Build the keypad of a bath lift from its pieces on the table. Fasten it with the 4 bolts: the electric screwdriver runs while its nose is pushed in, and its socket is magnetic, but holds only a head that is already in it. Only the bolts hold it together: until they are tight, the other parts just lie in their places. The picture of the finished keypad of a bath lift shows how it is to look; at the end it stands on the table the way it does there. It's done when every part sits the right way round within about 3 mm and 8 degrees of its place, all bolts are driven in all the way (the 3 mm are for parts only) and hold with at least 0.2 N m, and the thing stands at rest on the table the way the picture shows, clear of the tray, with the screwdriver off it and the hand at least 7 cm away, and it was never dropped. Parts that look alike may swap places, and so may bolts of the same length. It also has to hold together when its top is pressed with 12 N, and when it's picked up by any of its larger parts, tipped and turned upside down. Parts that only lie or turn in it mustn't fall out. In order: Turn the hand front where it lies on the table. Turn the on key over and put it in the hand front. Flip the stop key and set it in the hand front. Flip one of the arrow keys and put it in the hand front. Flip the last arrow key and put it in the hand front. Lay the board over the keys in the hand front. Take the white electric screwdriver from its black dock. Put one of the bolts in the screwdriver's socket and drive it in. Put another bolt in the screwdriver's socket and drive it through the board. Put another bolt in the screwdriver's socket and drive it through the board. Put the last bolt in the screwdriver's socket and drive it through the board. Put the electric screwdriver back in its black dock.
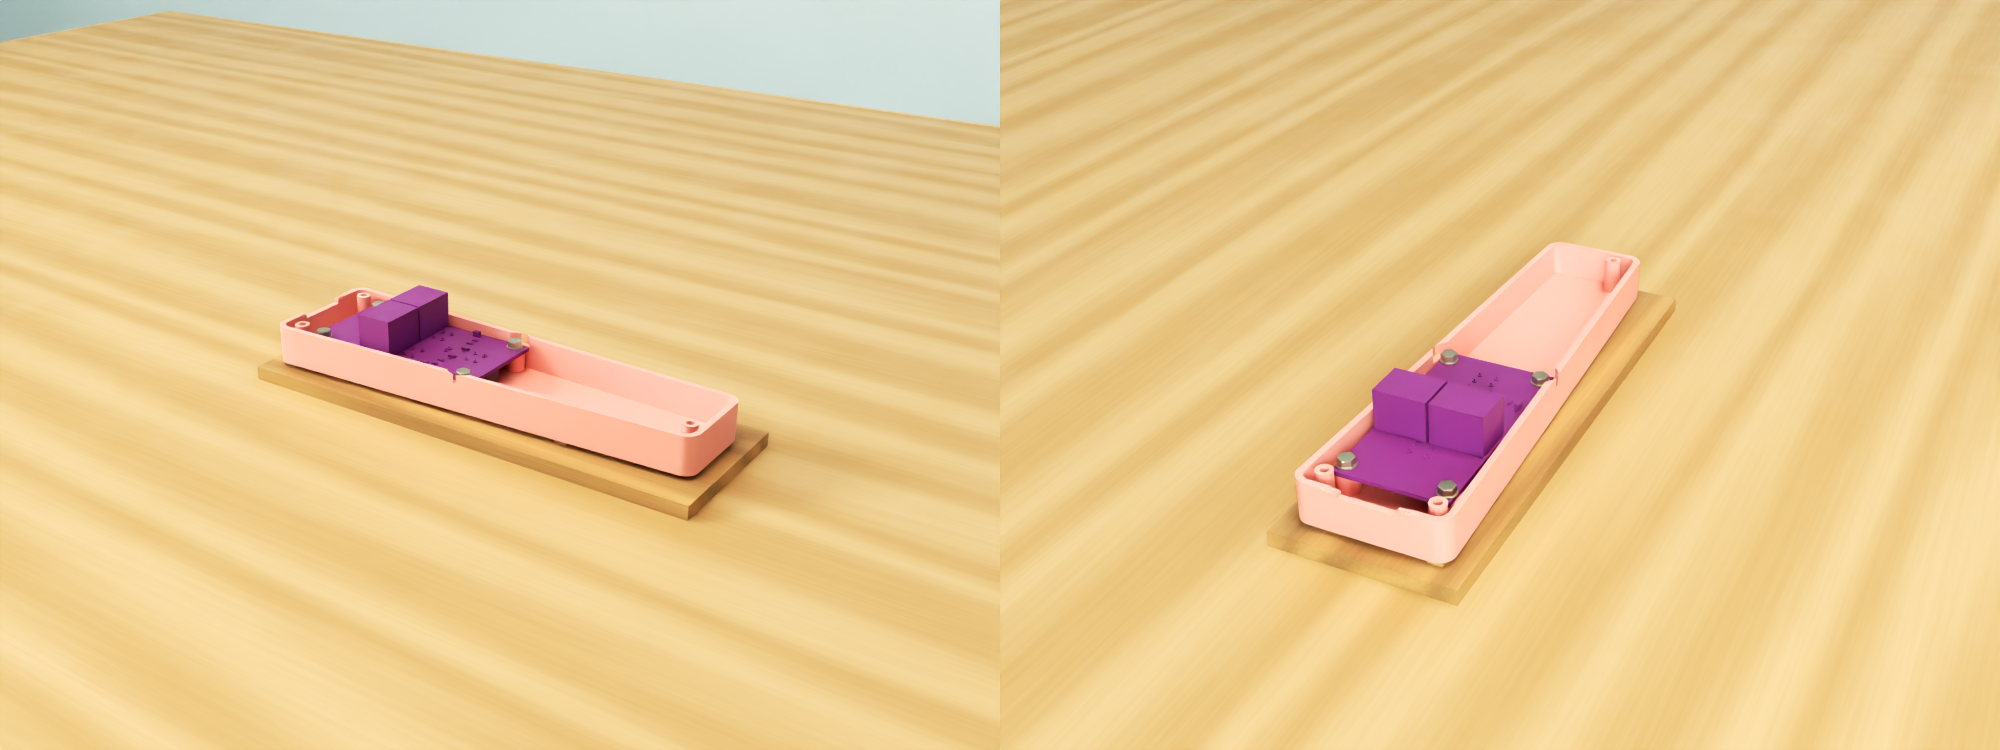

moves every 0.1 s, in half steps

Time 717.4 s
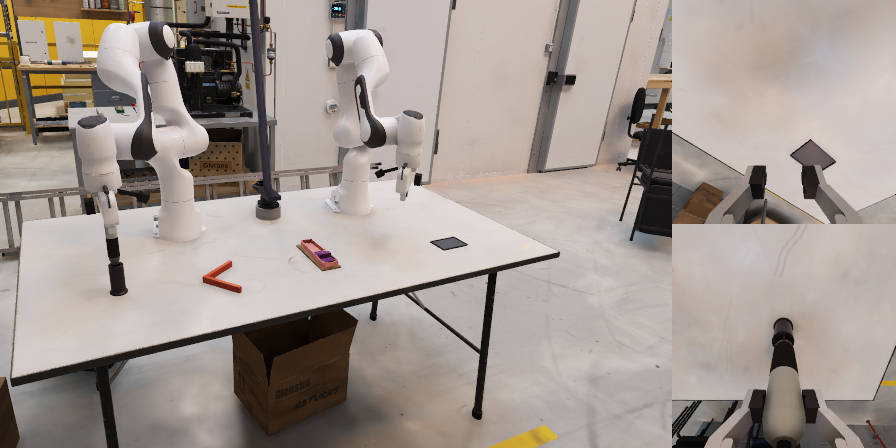C522 R358644568504600502548500412030e352528667 L569645672500600500529500596030e521526755

R498516499
R502510501
R500508500
R500506500
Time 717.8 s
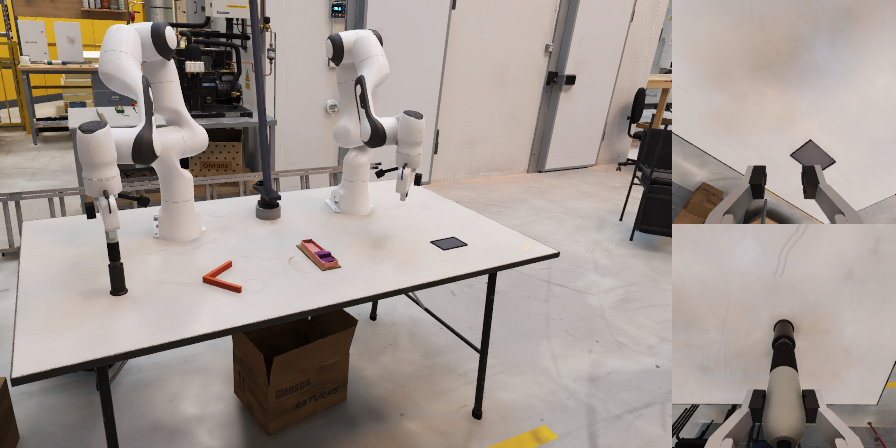C522 R358646568505600503548500412030e355527664 L569645672500600500529500596030e521526755

hold
R499502497
hold
hold
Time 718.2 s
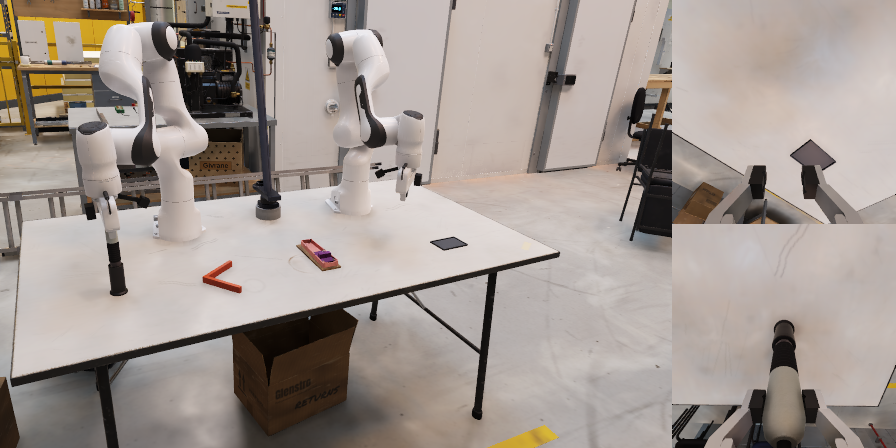C522 R358646568505600503547501412030e355527664 L569645672500600500529500596030e521526754

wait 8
R498502499497500501520
hold
hold
hold
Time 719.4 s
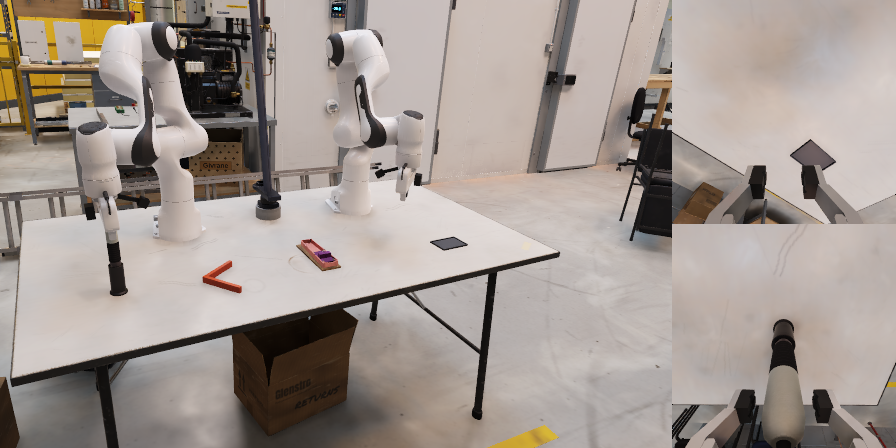C522 R358646568505600503547500412050e355527664 L569645672500600500529500596030e521526754

R503494499
R503476499
R501458498
R498440499
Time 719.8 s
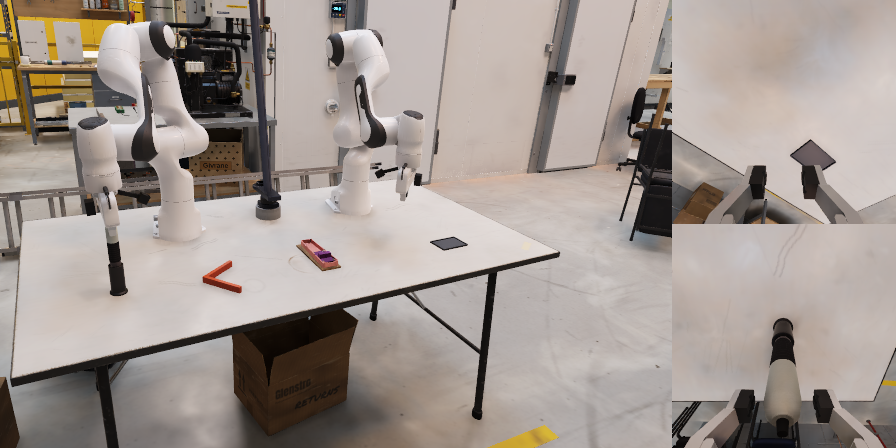C522 R358643568505600502547500412050e352528667 L569645672500600500529500596030e521526754

R497432501
R497432501
R499444502
R502458501
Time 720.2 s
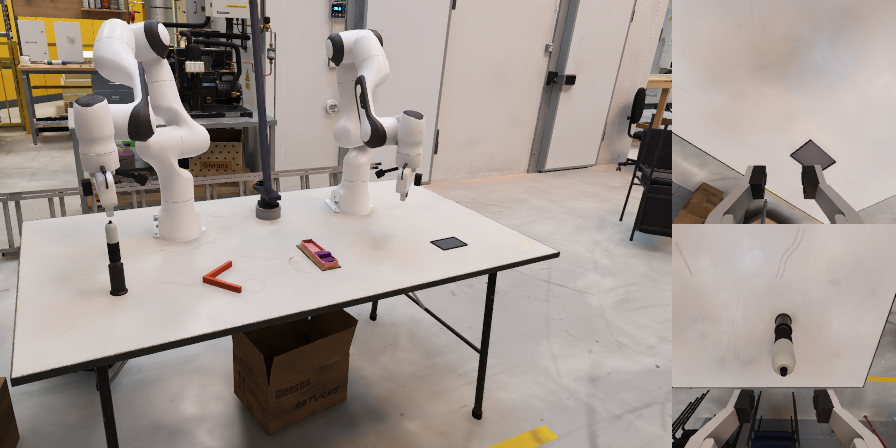C522 R358629568504600502547499412050e345529676 L569645672499600500529500596030e521526754

R502472501
R500488500
hold
hold
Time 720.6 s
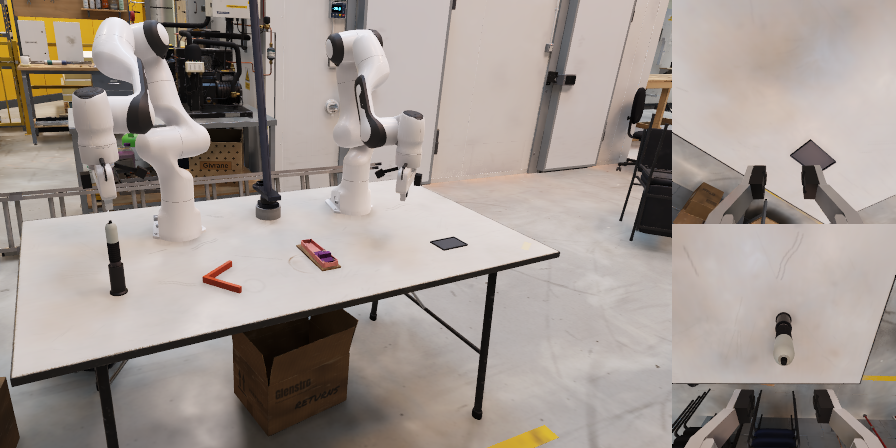C522 R358625568504600502547500412050e345530678 L569645672500600500529500596030e521526754

hold
hold
hold
hold
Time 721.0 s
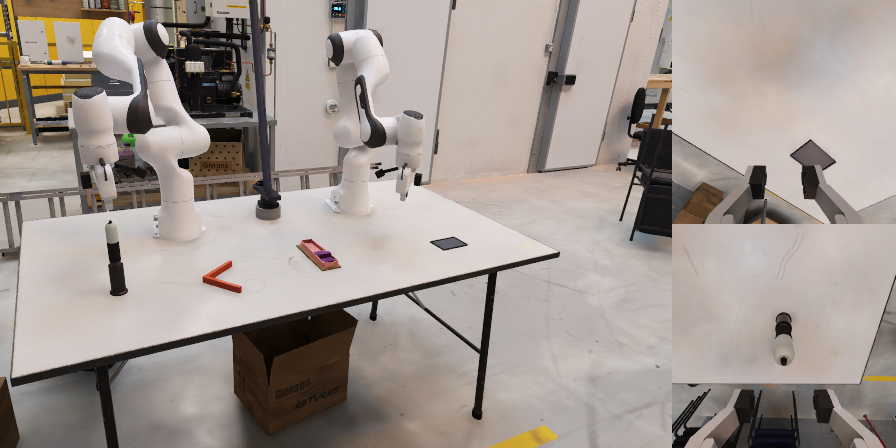C522 R358625568505600502548500412050e345530678 L569645672500600500529500596030e521526754

hold
hold
hold
hold
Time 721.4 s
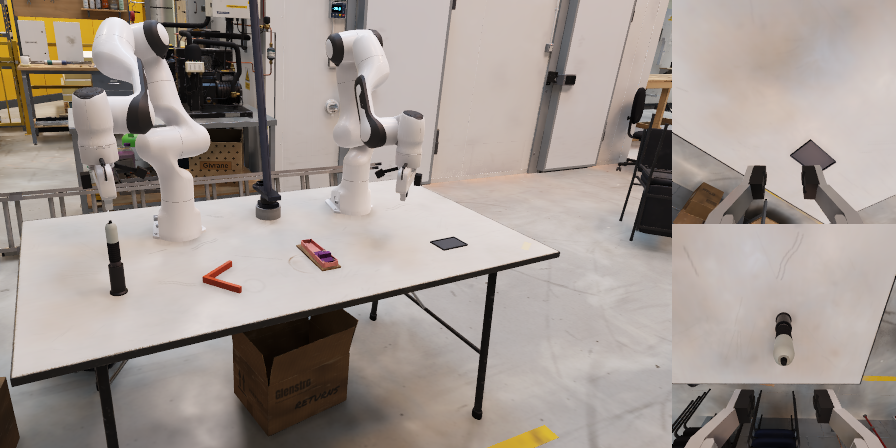C522 R358625568505600502548500412050e345530678 L569645672500600500529500596030e521526754

done
